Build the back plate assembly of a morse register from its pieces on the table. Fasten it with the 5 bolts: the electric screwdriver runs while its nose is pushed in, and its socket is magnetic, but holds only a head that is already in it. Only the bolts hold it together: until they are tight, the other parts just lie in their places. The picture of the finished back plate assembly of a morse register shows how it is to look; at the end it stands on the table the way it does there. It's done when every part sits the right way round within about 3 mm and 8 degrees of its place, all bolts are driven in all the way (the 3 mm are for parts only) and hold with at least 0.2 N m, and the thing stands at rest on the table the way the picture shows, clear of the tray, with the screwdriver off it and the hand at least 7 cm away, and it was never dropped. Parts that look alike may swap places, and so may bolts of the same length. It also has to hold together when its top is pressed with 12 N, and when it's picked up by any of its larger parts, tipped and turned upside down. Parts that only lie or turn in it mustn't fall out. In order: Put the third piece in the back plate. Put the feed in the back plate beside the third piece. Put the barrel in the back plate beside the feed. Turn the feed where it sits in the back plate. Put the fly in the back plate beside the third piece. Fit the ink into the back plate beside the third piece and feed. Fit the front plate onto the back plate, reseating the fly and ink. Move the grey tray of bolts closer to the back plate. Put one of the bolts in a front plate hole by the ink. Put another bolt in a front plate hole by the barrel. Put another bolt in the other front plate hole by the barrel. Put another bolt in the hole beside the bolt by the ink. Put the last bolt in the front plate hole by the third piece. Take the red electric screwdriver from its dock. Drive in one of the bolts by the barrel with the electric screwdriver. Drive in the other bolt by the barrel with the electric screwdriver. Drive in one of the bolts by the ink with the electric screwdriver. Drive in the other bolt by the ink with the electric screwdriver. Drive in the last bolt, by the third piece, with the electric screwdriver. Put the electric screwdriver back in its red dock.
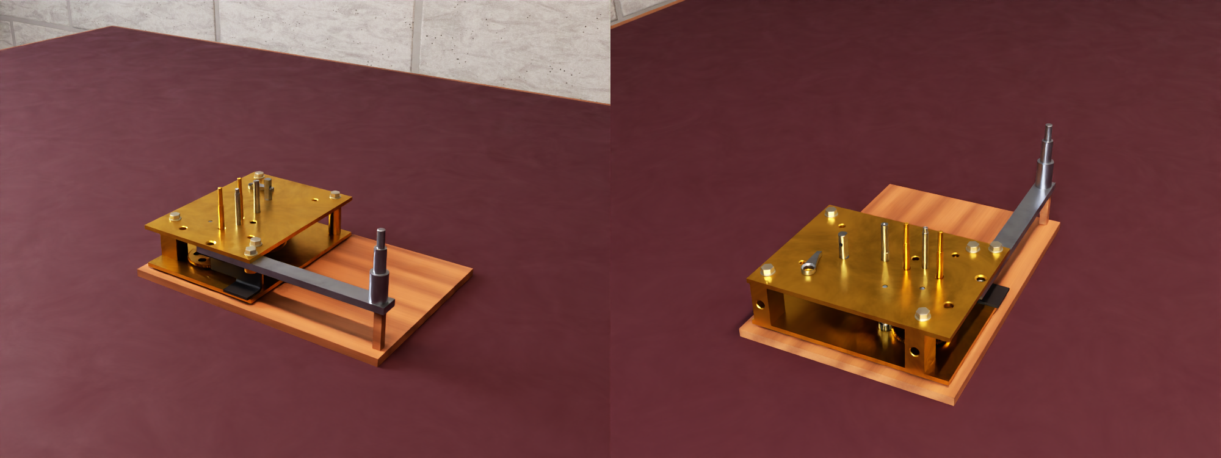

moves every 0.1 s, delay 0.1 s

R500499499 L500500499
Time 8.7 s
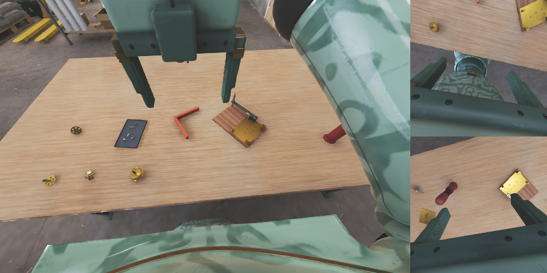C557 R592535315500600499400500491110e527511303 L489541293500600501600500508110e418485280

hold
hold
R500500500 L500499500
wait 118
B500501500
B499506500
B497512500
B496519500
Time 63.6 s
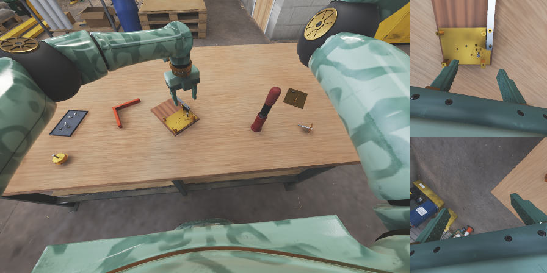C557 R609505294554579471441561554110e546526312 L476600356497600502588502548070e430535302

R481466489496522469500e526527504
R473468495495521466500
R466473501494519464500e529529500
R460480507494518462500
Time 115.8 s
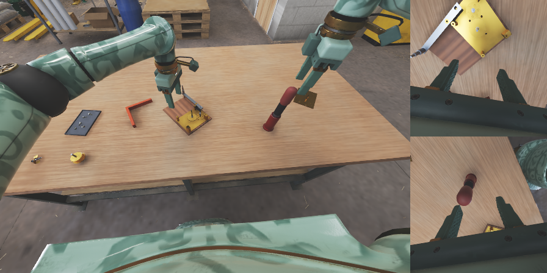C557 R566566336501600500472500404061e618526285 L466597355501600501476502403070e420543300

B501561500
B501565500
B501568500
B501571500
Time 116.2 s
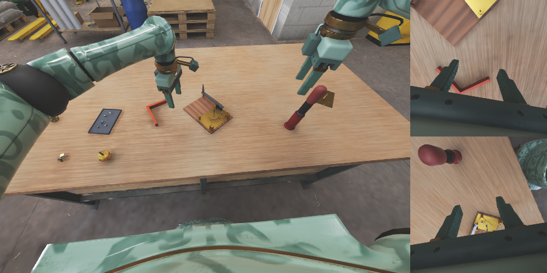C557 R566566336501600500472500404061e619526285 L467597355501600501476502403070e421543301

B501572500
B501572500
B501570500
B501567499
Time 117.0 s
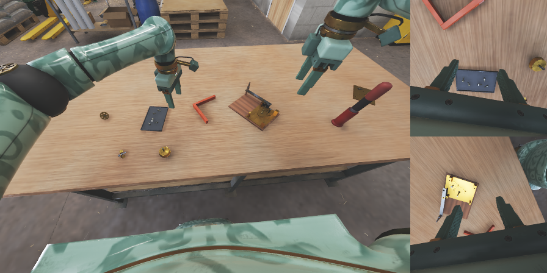C557 R566566336501600500472500404061e619526285 L467597355501600501476502403070e421543301

B501541500
B501533500
B500525500
B500516500
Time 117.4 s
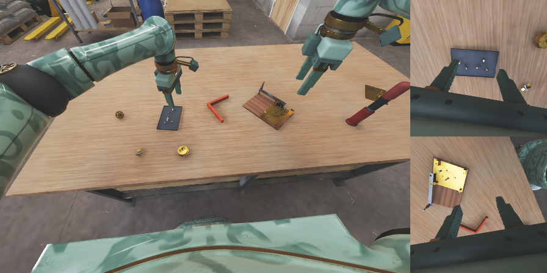C557 R566566336501600500472500404061e617526285 L467597355501600501476502403070e420543301

B500507500
R501500500
hold
hold
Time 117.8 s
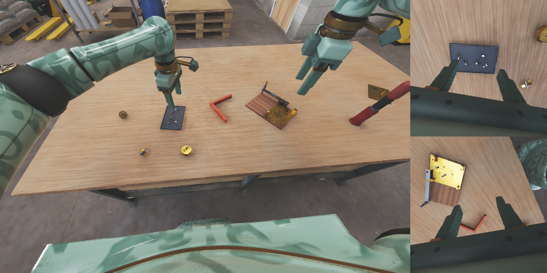C557 R566566336501600500472500404061e615526285 L466597355501600501476502403070e417543300

hold
hold
hold
hold
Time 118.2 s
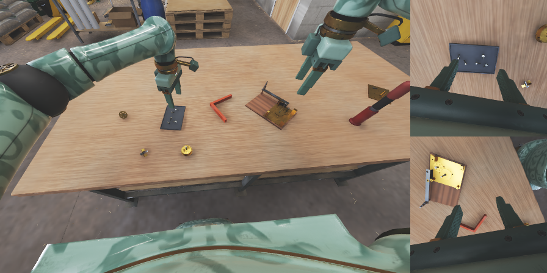C557 R566566336501600500472500404061e615526285 L466597355501600501476502403070e418543300

hold
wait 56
R499500499500499500466 L499499499
R494502498500496500500 L495498496
R487504496500492500500 L489497493
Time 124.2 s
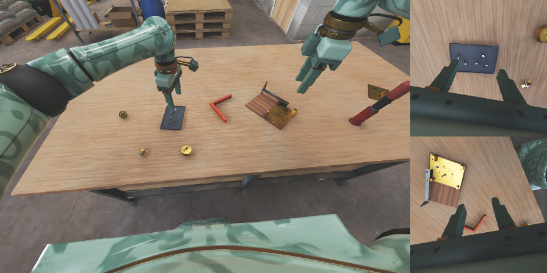C557 R566566336501600500473500404032e615526285 L466597355501600501476502403070e417543300

R475508493500485500500 L479496488
R465513490500478500500 L469494483
R456516488500473500500 L460492478
R451518486500470500500 L456491475499500500500
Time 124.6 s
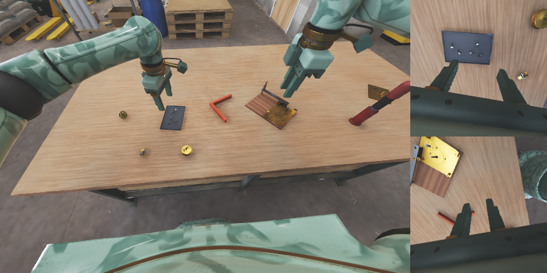C557 R554571333501600500498500400027e612527289 L456595349501600502476502403070e407542297

R450519486500468500500 L454491474
R451519485500468500500 L454491474
R451518486500468500500 L454491473
R450518486499467500500 L454491473
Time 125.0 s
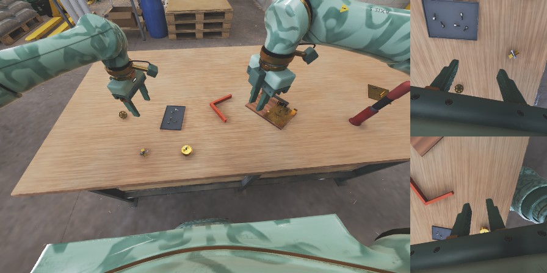C557 R533579327502600501543500410027e601530299 L437591338501600502476502403070e389540287

R450518486499467501500 L454491473498500500500
R450518485500468501500 L455491474
R450519485500469501500 L459492476
R450520486500468500500 L464493479
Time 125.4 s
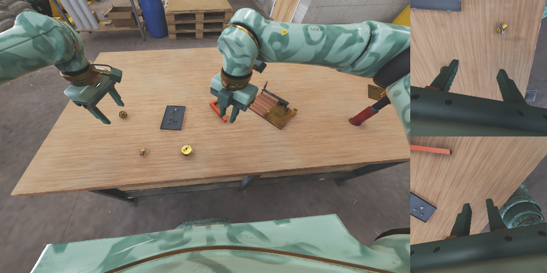C557 R511587321502600500580499441027e584532308 L418588327501600501476501403070e374538272

R450520486500468500500 L474495485
R451519487500468501500 L484497490
R454520487500469501500 L493498495
R458521488500472501500 L498499498
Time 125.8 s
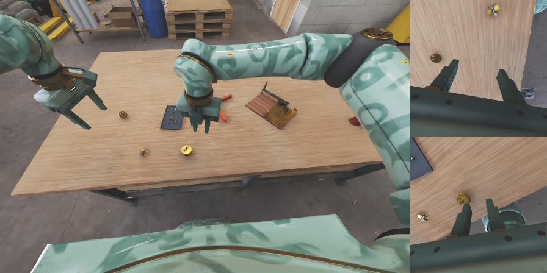C557 R490596315502600500599498484027e564535313 L408586322501600500476501403070e367537262

R467521491500479501500
R477521495500485501500
R488517498500492501500
R496511499
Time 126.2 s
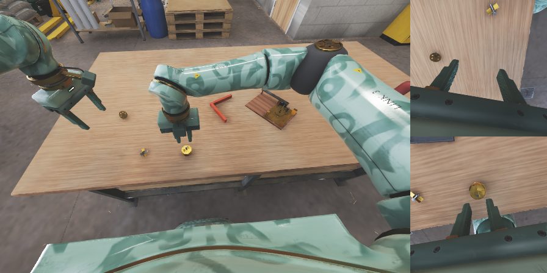C557 R477605312501600500599499513027e549539313 L408586322501600500476500403070e367537262

R500505500
R500502500501500500500
hold
R500499500500500500500
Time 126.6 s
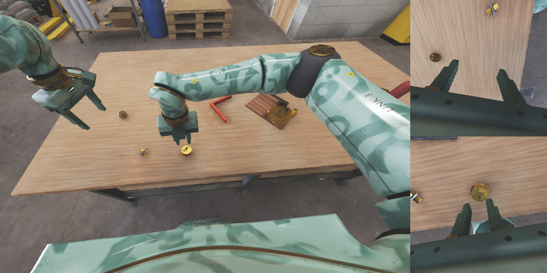C557 R477607312501600501599499514027e548541313 L408586322501600500476500403070e367537262

hold
hold
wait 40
R501501499
R501504499
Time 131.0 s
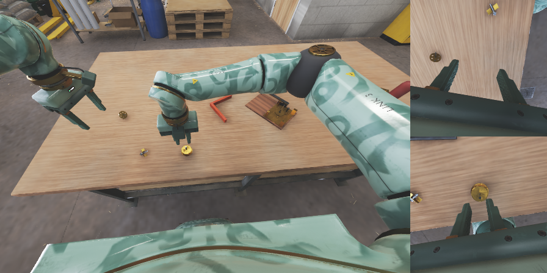C557 R477607312501600501599499514027e548541313 L408586322501600500476500403070e367537262

R501509500
R501513500
R502515500
R502516499
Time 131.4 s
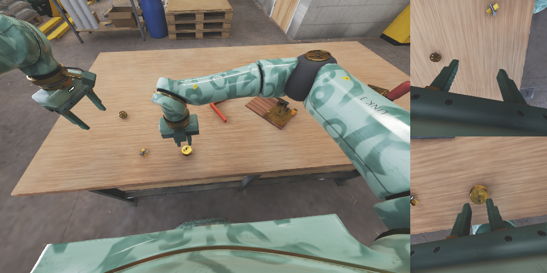C557 R477611312501600500599499514027e548543313 L408586322501600500476500403070e367537262

R501516500
R500514500
R500510499
R500506499
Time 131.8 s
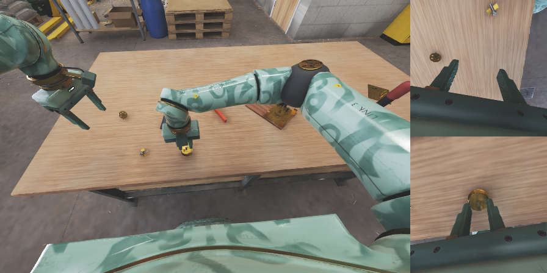C557 R477618312501600500599499514027e548548312 L408586322501600500476500403070e367537262

R500504499
hold
hold
R500499500499500500472
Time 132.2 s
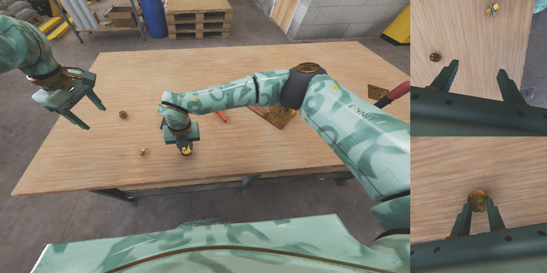C557 R477619312501600500599499514027e548549312 L408586322501600500476500403070e367537262

hold
hold
hold
hold
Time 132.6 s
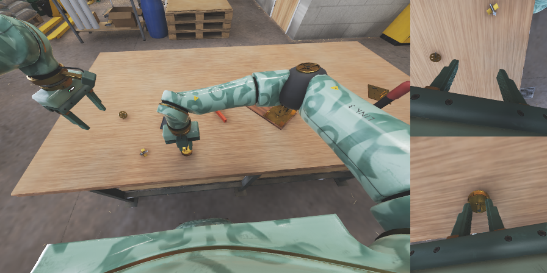C557 R477619312501600500599499514010e548549312 L408586322501600500476500403070e367537262

hold
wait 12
R501498499
R500493499
R502487501
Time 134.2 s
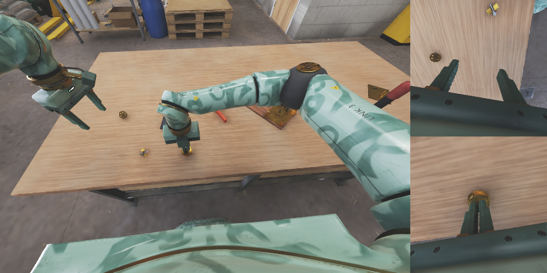C557 R477619312501600500599499514005e548549312 L408586322501600500476500403070e367537262

R507480503501502500500
R515477506501505500500
R526479510501509500500
R537485515500513500500
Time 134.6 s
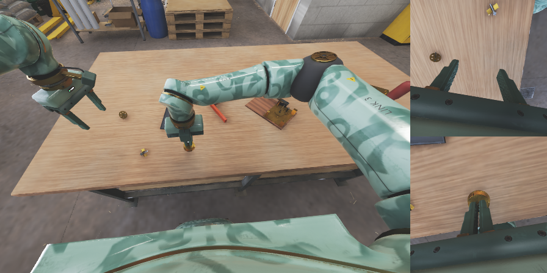C557 R482611314501600501600499509005e552544313 L408586322501600500476500403070e367537262

R545490519501515500500
R549493521501517499500
R551494521501518499500
R552494520501517499500
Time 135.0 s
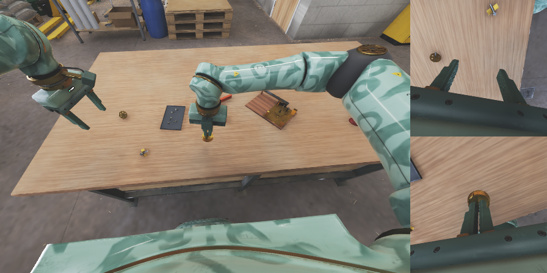C557 R501607322501600502599499485005e569541312 L408586322501600500476500403070e367537262

R552494520502517499500
R551494520502517500500
R551494521501517500500
R551494521501517500500
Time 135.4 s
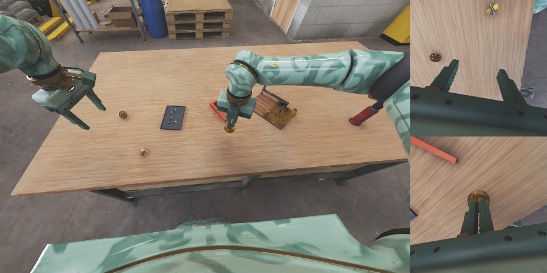C557 R523605331501600504592500461005e588539306 L408586322501600500476500403070e367537262

R552494521501518499500
R551494520502518499500
R552494521502517500500
R552494521502517500500
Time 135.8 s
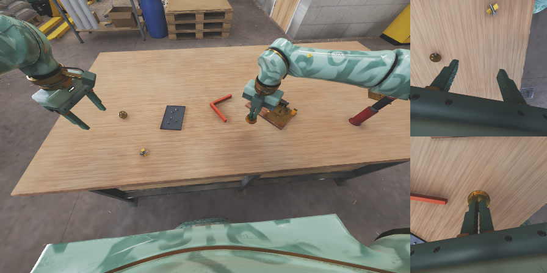C557 R545602340503600505579501438005e602538298 L408586322501600500476500403070e367537262

R552494521502517500500
R551495521502517500500
R550495521502517500500
R546497519502516500500
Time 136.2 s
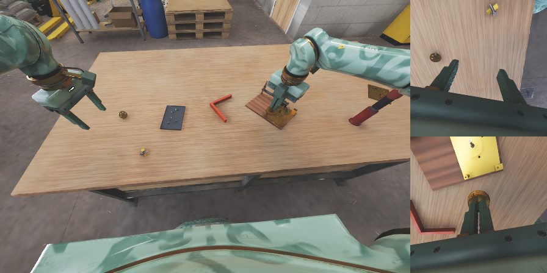C557 R567600349503600506561503421005e611537291 L408586322501600500476500403070e367537262

R537500515502513500500
R527504511501509500500
R515505506501505500500
R506505502
